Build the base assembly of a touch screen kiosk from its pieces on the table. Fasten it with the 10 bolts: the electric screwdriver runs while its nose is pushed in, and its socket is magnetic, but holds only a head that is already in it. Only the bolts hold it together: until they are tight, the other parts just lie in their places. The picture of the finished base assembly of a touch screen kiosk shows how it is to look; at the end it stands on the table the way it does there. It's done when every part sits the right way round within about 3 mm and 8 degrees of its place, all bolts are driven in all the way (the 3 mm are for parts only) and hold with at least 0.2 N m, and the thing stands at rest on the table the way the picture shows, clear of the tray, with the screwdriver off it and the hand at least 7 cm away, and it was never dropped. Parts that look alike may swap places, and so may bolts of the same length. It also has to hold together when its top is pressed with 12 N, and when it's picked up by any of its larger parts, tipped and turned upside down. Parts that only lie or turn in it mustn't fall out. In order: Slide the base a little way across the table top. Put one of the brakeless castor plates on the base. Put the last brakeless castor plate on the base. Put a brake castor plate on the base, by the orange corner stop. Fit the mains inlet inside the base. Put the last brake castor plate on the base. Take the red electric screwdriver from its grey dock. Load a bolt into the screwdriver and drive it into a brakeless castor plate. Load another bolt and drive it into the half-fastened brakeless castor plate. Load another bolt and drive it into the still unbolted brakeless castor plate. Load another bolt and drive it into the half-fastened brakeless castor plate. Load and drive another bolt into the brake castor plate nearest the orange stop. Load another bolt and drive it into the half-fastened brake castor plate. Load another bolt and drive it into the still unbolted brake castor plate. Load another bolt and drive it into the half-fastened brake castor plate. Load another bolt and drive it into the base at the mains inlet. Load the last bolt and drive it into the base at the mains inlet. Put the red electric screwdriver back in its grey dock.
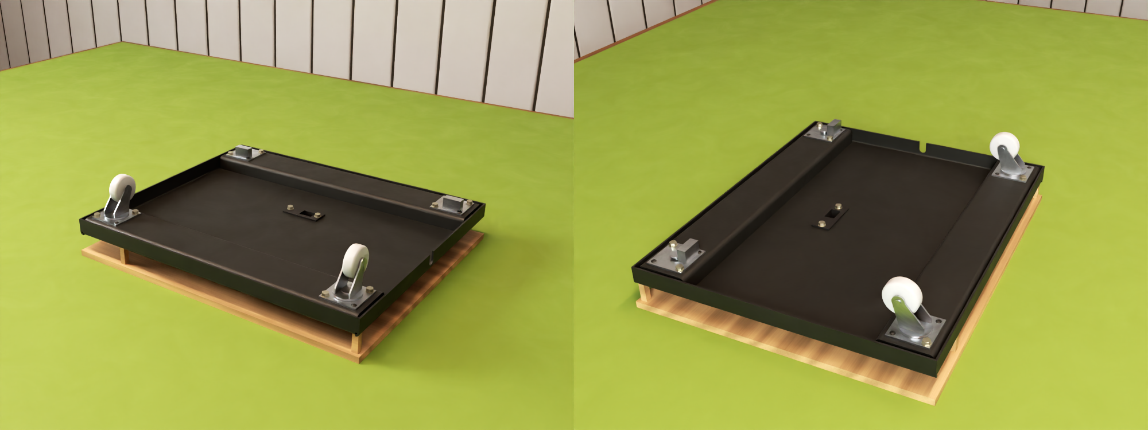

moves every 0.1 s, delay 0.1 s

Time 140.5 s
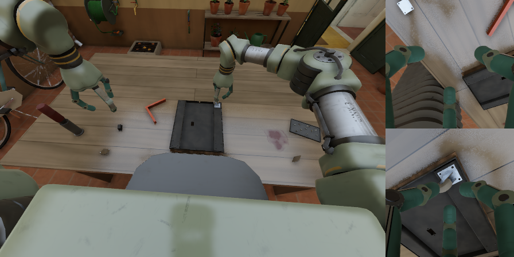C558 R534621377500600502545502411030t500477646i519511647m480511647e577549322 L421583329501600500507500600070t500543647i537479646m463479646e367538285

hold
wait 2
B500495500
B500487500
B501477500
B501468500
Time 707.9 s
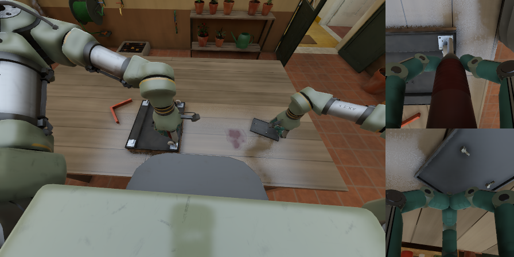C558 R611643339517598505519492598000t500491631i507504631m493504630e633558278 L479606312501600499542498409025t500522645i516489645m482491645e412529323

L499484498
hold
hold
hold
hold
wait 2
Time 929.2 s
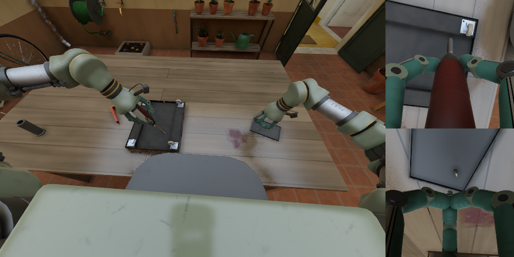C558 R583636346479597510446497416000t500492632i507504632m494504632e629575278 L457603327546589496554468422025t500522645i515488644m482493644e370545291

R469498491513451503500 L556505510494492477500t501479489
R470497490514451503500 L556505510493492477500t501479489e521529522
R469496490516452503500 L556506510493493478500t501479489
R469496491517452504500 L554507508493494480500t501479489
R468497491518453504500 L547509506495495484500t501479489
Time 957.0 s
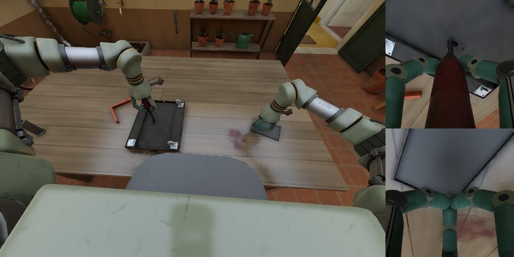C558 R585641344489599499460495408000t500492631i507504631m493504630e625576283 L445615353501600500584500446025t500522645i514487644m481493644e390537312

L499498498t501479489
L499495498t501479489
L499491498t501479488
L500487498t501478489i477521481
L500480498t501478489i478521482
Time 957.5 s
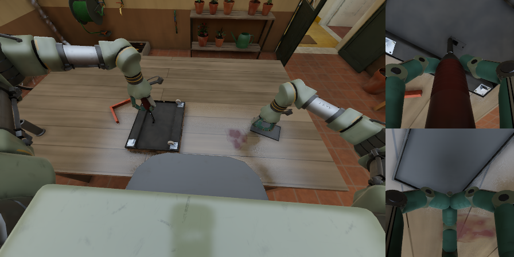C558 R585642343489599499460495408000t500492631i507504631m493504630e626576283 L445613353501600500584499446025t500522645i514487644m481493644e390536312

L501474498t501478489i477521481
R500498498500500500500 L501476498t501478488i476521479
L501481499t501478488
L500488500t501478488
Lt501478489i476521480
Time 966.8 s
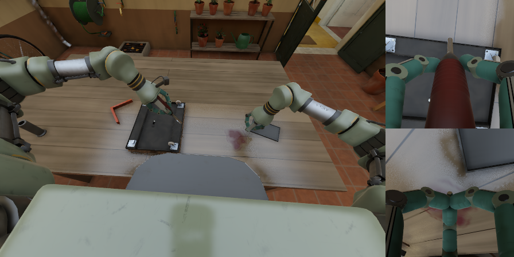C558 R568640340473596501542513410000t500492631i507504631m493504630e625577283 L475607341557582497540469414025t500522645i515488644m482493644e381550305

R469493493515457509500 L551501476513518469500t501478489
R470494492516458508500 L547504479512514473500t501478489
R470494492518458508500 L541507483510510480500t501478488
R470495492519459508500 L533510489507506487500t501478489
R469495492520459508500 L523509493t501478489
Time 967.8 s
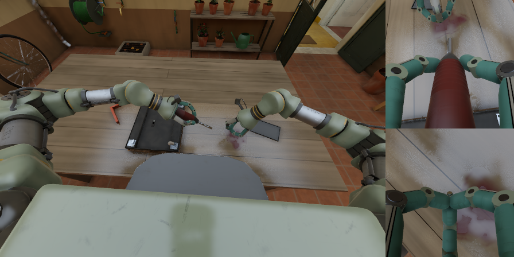C558 R543636335449586503586550512000t500492631i507504631m493504630e624579284 L497610333582557494510475404025t500522645i515488644m482493644e386567306

R471495492526462507500 Lt501478489
R471495492526464508500 Lt501478489
R471496492527465507500 Lt501478489
R474496492525469507500 Lt501478489
R479496494520476505500 Lt501478489
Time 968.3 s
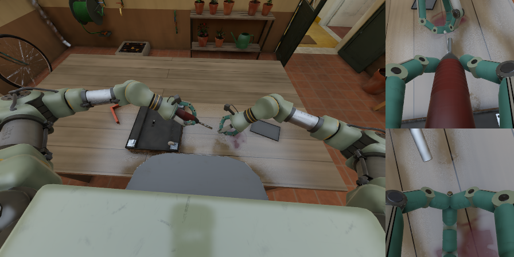C558 R531634332439579504559542569000t500492631i507504631m493504630e622582285 L498610333582557494510475404025t500522645i515488644m482493644e386567306

R486497496513484503500 Lt501478489
R492498497507491502500 Lt501478489
Lt501478489
Lt501478489
Lt501478489
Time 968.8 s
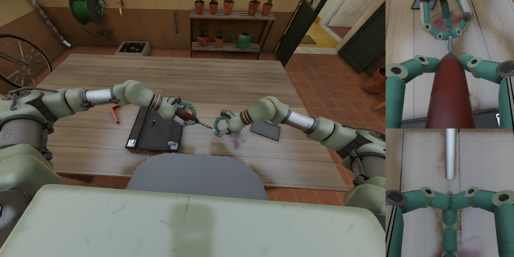C558 R527633331435576504542532585000t500492631i507504631m493504630e621583285 L498610333582557494510475404025t500522645i515488644m482493644e386567306

Lt501478489
Lt501478489
Lt501478489
Lt501478489
Lt501478489
Lt501478489
Lt501478489
Lt501478489
Lt501478489
Lt501478489
Lt501478489
Lt501478489
Lt501478489
Lt501478489
Lt501478489
Lt501478489
Lt501478489
Lt501478489m524511485
Lt501478489
Lt501478489
Lt501478488
Lt501478488
Lt501478488i476522479
Lt501478488
Lt501478489i476522480
Lt501478489
R499497499 Lt501478489
R496494499500501499500 Lt501478489
R494491499 Lt501478489
R492491498500501499500 Lt501478489
R493493498500501499500 Lt501478489
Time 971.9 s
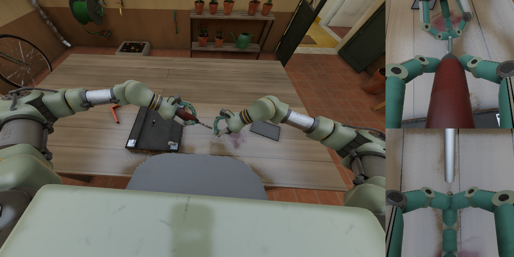C558 R526632331435576504543532584000t500492631i507504631m493504630e620583286 L498610333582557494510475404025t500522645i515488644m482493644e386567306

R495494499 Lt501478489
Lt501478489
R498497500 Lt501478489
R498498499 Lt501478489
R498498499 Lt501478489
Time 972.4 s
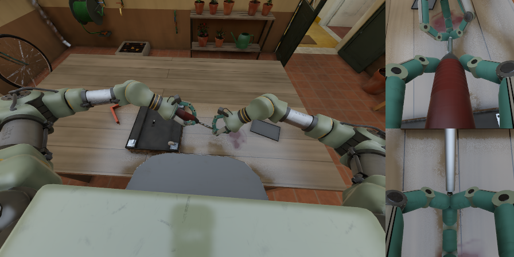C558 R524630331436576505544532584000t500492631i507504631m493504630e619582287 L498610333582557494510475404025t500522645i515488644m482493644e386567307

R498499499 Lt501478489
Lt501478489
Lt501478488
R499500499 Lt501478489
R499499499500500499500 Lt501478489
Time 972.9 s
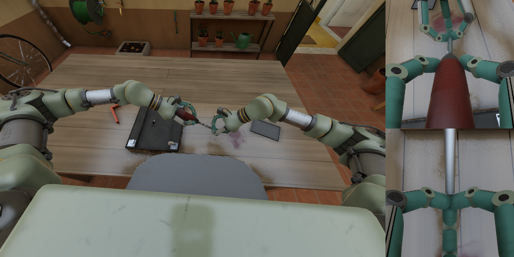C558 R523630331436576505544532584000t500492631i507504631m493504630e619582288 L498610333582557494510475404025t500522645i515488644m482493644e386567306

R498499500500500498500 Lt501478489
R498497500499500495500 Lt501478488
R499497499499500493500 Lt501478489
R500496499499500491500 Lt501478489
R500496498500500491500 Lt501478489
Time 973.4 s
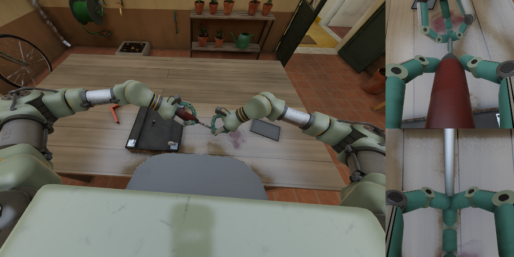C558 R523630331439579504545530584000t500492631i507504631m493504630e617581290 L498610333582557494510475404025t500522645i515488644m482493644e386567307

R500496499500500492500 L500497499498498500500t501478488
L500497499492494500500t501478489
R499498499500500497500 L500498499491493500500t501478488i476522479
L499498499498499500500t501478488
L499498499509506499500t501478488
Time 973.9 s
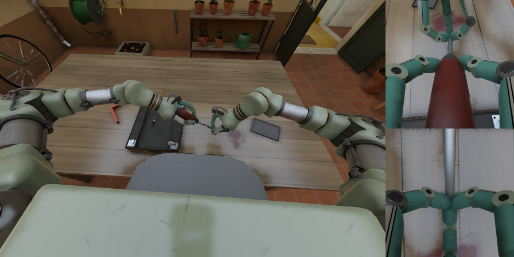C558 R523630331447585504548526584000t500492631i507504631m493504630e616578294 L498610333582556494515469406025t500522645i514488644m481493644e386567306

L500497499516511499500t501478489m525510485
L500497499515510499500t501478489i477522480
L500497499504503500500t501478489
L500497499494496500500t501478488
L499498499492494500500t501478488i476522479
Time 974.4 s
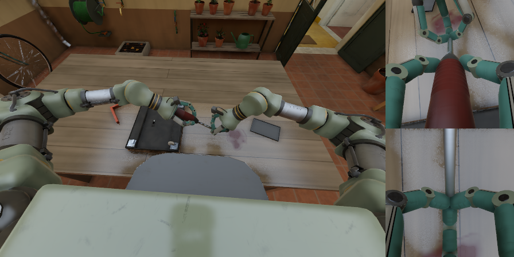C558 R523630331447585504548526584000t500492631i507504631m493504630e615578294 L497610333582557494505482402025t500522645i515488644m482493644e386568306

L497497499t501478488
L493495499t501478488
L490492499t501478488i477522480
L488490499t501478489
R499499499t500503499i496498498m503498499 L489491499t501478488
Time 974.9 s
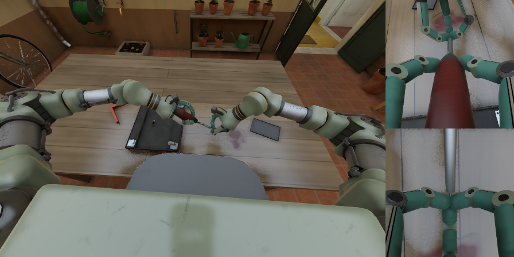C558 R523630331447585504548526584000t500492631i507504631m493504630e615578294 L496609333583556494510475404025t500522645i515488644m482493644e384567305

Rt500503498i496497497m504498498 Lt501478488
R500499499t500504498i495497496m505497497 L503500499t501478488
Rt500504498i494497496m506497497 L506502499t501478488
Lt501478488
Ri494497496 Lt501478488
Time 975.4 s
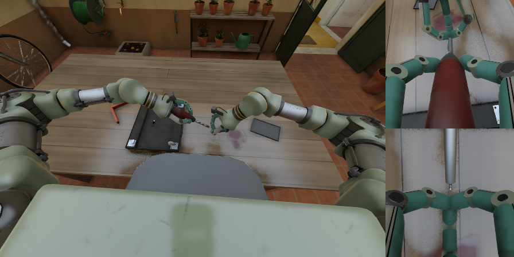C558 R523630331447585504548526584000t500493631i506503631m494504631e615578294 L494608333583556494510475404025t500522645i515488644m482493644e383567304

Rt500504497m506497496 Lt501478488
Lt501478488
Lt501478488
Lt501478488i477521480
Lt501478488
Lt501478489
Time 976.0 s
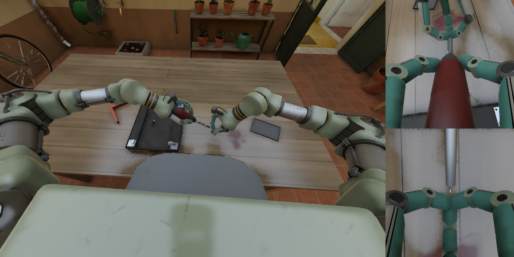C558 R523630331447585504548526584000t500493632i506503631m494504631e615578294 L495609333583556494510475404025t500522645i515488644m482492644e384567304

Lt501478489
Lt501478489
Lt501478488
Lt501478488
Lt501478489
Lt501478489
Lt501478489
Lt501478488
Lt501478488
Lt501478489
Lt501478489
Lt501478489
Lt501478488m524511485
Lt501478488
Lt501478489i476521480
Lt501478489
L499497499t501478489
L496495499t501478489
R502497498 L490492499500499503500t501478489
R508492497500500498500 L480490500501498508500t501478489
R518486496500500495500 L469489501501496514500t501478489
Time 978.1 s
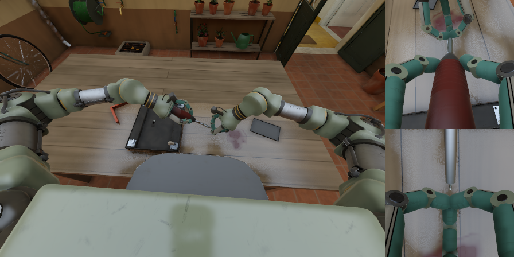C558 R523630331447585504548526584000t500493632i506503631m494504631e616578294 L493608333582557495511475404025t500522645i515488644m482493644e382565303

R531478495499500492500 L458490503502494522500t501478489
R541472493499500490500 L451491504503492528500t501478488
R547465491499500489500 L449491505503491531500t501478488
R549462489499500488500 L448491505504490533500t501478488
R551462489499500487500 L448492505504490533500t501478488
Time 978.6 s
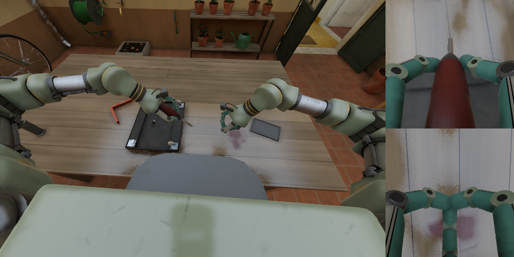C558 R536622329456590504551521583000t500493632i506503631m494504631e622569291 L477605335562578502525483405025t500522645i515488644m482493644e378552301

R552464489498500487500 L448494504504489534500t501478488
R551464490498500487500 L448497505505489533500t501478488
R550463490498500487500 L451500505505490531500t501478488e510470507
R551463490498500487500 L458504506504492526500t501478489
R552463490499500487500 L467507504503494520500t501478488
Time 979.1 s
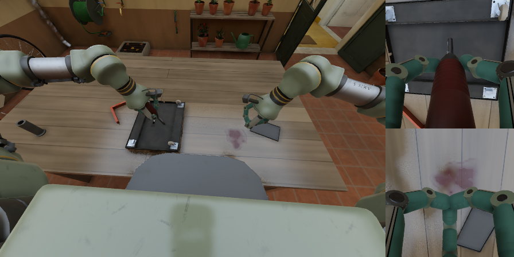C558 R557607326473596502554513583000t500493632i506503631m494504631e630553284 L454605337520597514542504409025t500522645i515488644m482493644e378539301

R553463490499500487500 L479508502502496512500t501478488
R552463489499500487500 L489507500t501478488
R550465488498500488500 Lt501478488
R545470488498500489500 Lt501478488
R535476490499500491500 L500499499500500501500t501478488
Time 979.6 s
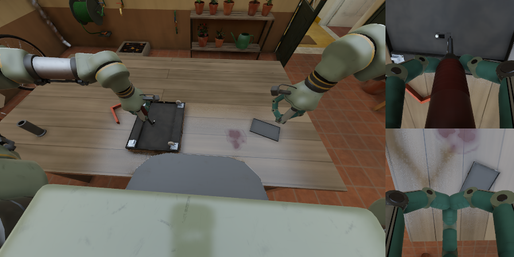C558 R579592322491600501556504583000t500493632i506503631m494504631e636542274 L445609339502599517546514412025t500522645i515488644m482493644e379536302

R524483492499500493500 Lt501478488
R513490495 L500498499t501478488
Lt501478488
R501497499 Lt501478488
Lt501478488
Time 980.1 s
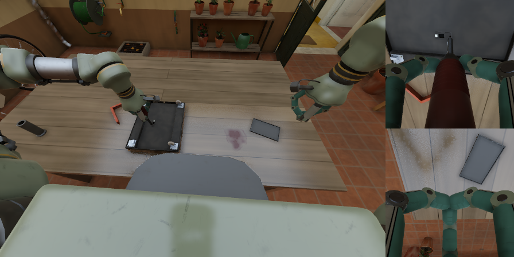C558 R590586319499600500556501583000t500493632i506503631m494504631e638538269 L445609339501599517545514412025t500522645i515488644m482493644e380536303

Lt501478488
Lt501478488
Lt501478488
Lt501478488
Lt501478488
Lt501478488
Lt501478488
Lt501478488
Lt501478488
Lt501478488
Lt501478488
Lt501478488
Lt501478488
Lt501478488
Lt501478488
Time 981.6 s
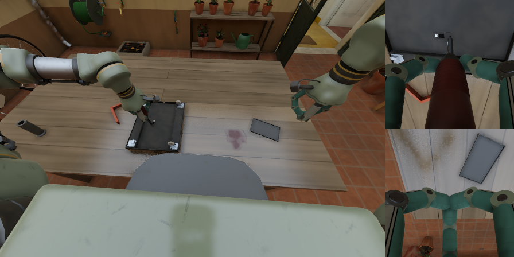C558 R590586319500600500556500583000t500493632i506503631m494504631e638538269 L445609339501599517545514412025t500522645i515488644m482493644e380536303

Lt501478488
Lt501478488
Lt501478488
Lt501478488
Lt501478488
Lt501478488
Lt501478488
Lt501478488
Lt501478488
L500499499t501478488
L500502499t501478488
L499505500t501478488
L499507501500499499500t501478489
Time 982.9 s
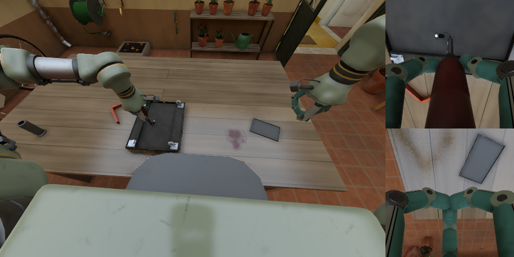C558 R590586319500600500556500583000t500493632i506503631m494504631e638538269 L445609339501599517545515412025t500522645i515488644m482493644e380536303

L499506502t501478489
L499505501t501478489
Lt501478489
L499501499t501478489
L499500499t501478488
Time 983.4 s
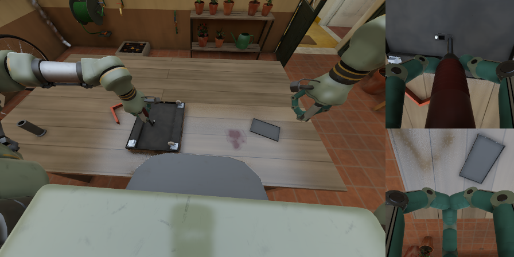C558 R590586319500600500556501583000t500493632i506503631m494504631e638538269 L445613340502599517546514412025t500522645i515488644m482493644e380538303

L499500499t501478488
L500500499t501478488
Lt501478488i476521479
L500499498t501478488
Lt501478488
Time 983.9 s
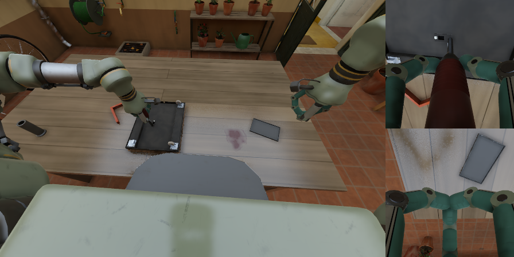C558 R590586319500600500556500583000t500493632i506503631m494504631e638538269 L444613340502599517546514412025t500522645i515488644m482493644e380539303

L499498497t501478489i476521480
L499498497t501478488
L500497496t501478488
L500497496t501478488
L499497498499500500500t501478488i477521480
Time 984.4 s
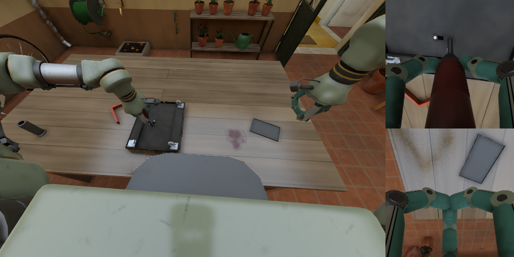C558 R590586319500600500556501583000t500493632i506503631m494504631e638538269 L444613339502598517546514412025t500522645i515488644m482492644e380539303

L499497502496500501500t501478489
L500497507493500501500t501478489i477521481
L501497511490500501500t501478489
L501498513489500501500t501478489
L501498513489500501500t501478488
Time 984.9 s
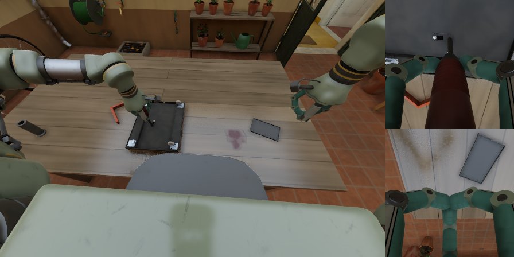C558 R590586319500600500556500583000t500493632i506503631m494504631e638538269 L444613341501600510546508412025t500522645i515488644m482492644e381538305

L501499510491500500500t501478488i476521480
Lt501478488
L500499502t501478488
Lt501478488
Lt501478488
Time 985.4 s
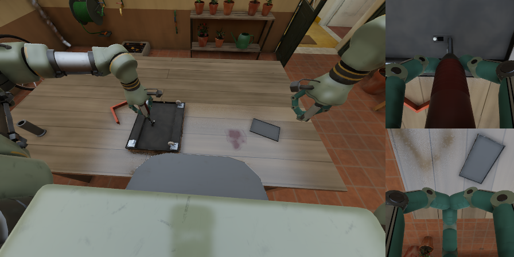C558 R590586319500600500556500583000t500493632i506503631m494504631e638538269 L445614344501600500546499411025t500522645i515488644m482492644e385538308

Lt501478488
Lt501478488
Lt501478488
Lt501478488m524512485
Lt501478489
Lt501478489
Lt501478489
L500499499t501478488
L500501499t501478488
L500504499t501478489
L500506500t501478488i476521479
L500507500t501478488
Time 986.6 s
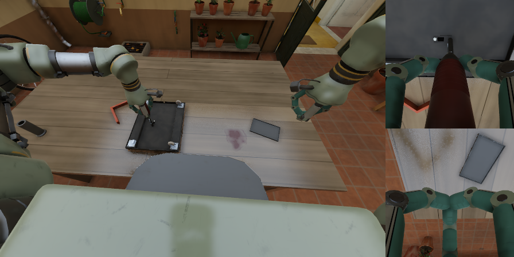C558 R590586319500600500556500583000t500493632i506503631m494504631e638538269 L445614345501600500546500411025t500522645i515488644m482493644e385538309

L500507499t501478488
Lt501478489
L499505499t501478489i476521480
Lt501478489
Lt501478489
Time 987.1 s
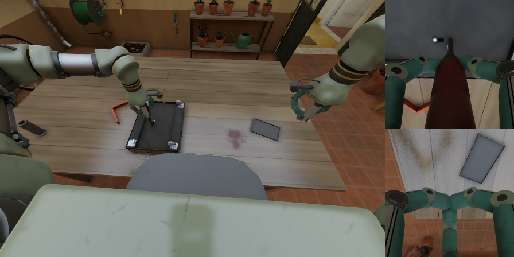C558 R590586320500600500556500583000t500493632i506503631m494504631e637538269 L445615345501600500546500411025t500522645i514488644m481493644e386539309

Lt501478489
L500506499t501478489
Lt501478489
L500506498t501478489
L499506498t501478489
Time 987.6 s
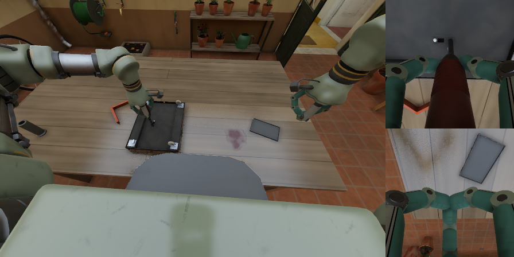C558 R590586320500600500556500583000t500493632i506503631m494504631e637538270 L445615345501600500546500411025t500522645i514488644m481493644e386539310

L498506498t501478488
Lt501478489
Lt501478489
Lt501478489
L499506499t501478488
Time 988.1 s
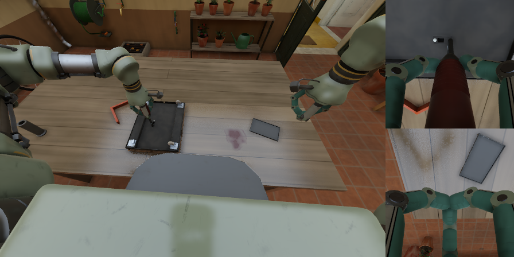C558 R590586320500600500556500583000t500493632i506503631m494504631e637538270 L445616345501600500546500411025t500522645i514488644m481493644e386539309

Lt501478488
Lt501478488
Lt501478488
L499506498t501478488
Lt501478488
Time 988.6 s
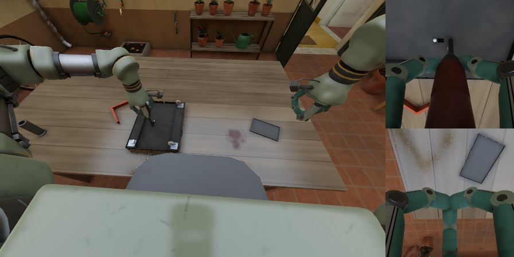C558 R590586320500600500556500583000t500493632i506503631m494504631e637538270 L445616345501600500546500411025t500522645i514488644m481493644e386539310

Lt501478488
Lt501478488
Lt501478488
Lt501478488
Lt501478488
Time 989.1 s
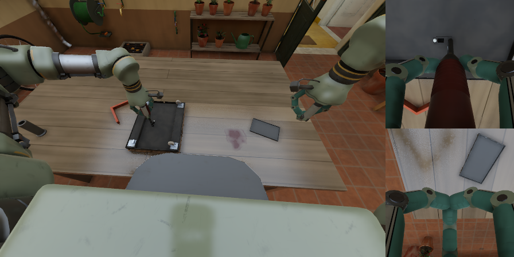C558 R590586320500600500556500583000t500493632i506503631m494504631e637538270 L445616345501600500546500411025t500522645i514488644m481493644e386539309

Lt501478488
Lt501478488m524511484
Lt501478488
L499504498t501478488i478522480
L499499499t501478489m526509485
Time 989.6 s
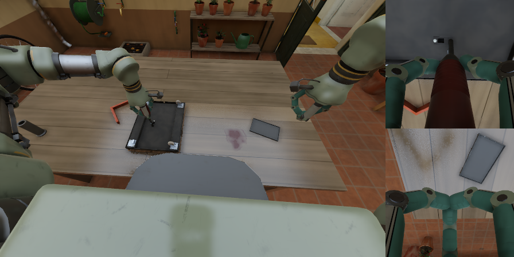C558 R590586320500600500556500583000t500493632i506503631m494504631e637538269 L445616345501600500547500412025t500522645i513487644m481493644e386539309

L499493499t501478488i479522481
L499490499t501478488i479521482
L499488498t501478488i480521482
L499482498t501478488i479522481
L500475498t501478488i478522480
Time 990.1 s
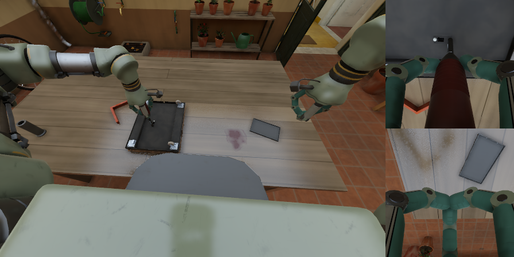C558 R590586319500600499556501583000t500493632i506503631m494504631e638538269 L445614345501600500546499411025t500522645i514487644m481493644e386538308

L500475498t501478488
L500479499t501478489i478522481
L500486500t501478489
Lt501478489
Lt501478488
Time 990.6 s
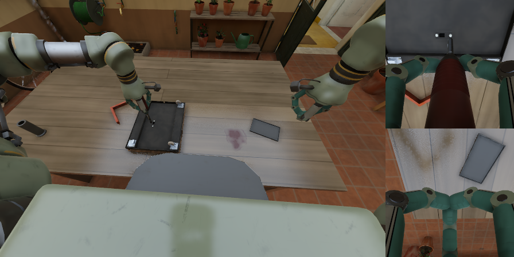C558 R590586319500600500556500583000t500493632i506503631m494504631e638538269 L445606345501600500546500411025t500522645i514488644m481493644e385534307

Lt501478488
Lt501478488
Lt501478488
Lt501478488
Lt501478488
Lt501478488
Lt501478488
Lt501478488
Lt501478488
Lt501478488
Lt501478488
Lt501478488
Lt501478488m525509484
Lt501478488
Lt501478488
Lt501478489
Lt501478489
Lt501478489
Lt501478488
Lt501478488m525509485
Lt501478488
Lt501478489i478523481
Lt501478489
Lt501478488
Lt501478488
Lt501478488i478523480
Lt501478488
Lt501478488
Lt501478488
Lt501478489
Lt501478489
Lt501478489i478522481
Lt501478488
Lt501478488
Lt501478488i478523480
Lt501478488
Lt501478488
Lt501478488
Lt501478488
Lt501478488
L500502499t501478488
L501510500t501478488
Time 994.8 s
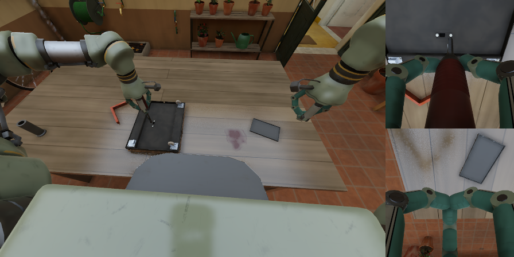C558 R590586319500600500556500583000t500493632i506503631m494504631e638538269 L445606345501600500546499411025t500522645i514488644m481493644e385534307

L500516499500501500500t501478488
L500519498t501478489
L499517497t501478489
L499514497t501478488
L498513498t501478488i478522481
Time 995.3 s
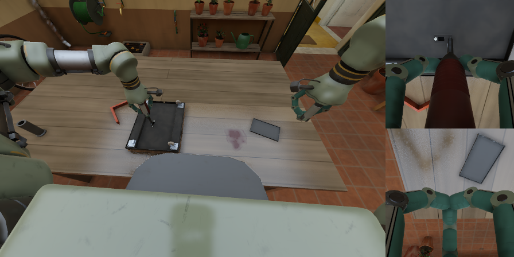C558 R590586319500600500556501583000t500493632i506503631m494504631e638538269 L445613345501600500545499411025t500522645i514488644m481493644e386537308

L498515498t501478488
L498515498t501478489i477523480
Lt501478488i477523479
Li477517482m527512482
hold
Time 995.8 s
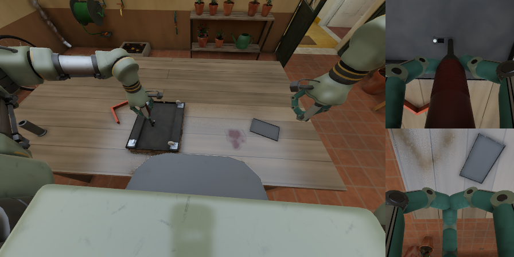C558 R590586320500600500556500583000t500493632i506503631m494504631e637538270 L445616346501600501546500411025t500522645i514488644m481493644e385540309

L498505498
L498497499
L498492499
L498489499
L498486499
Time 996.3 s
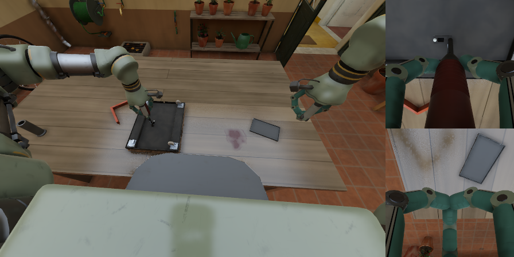C558 R590586320500600500556501583000t500493632i506503631m494504631e637538269 L445615345501600500545499411025t500522645i514487644m481493644e385539309

L499479500
L500473500
L500476498
L500482498
L500489499
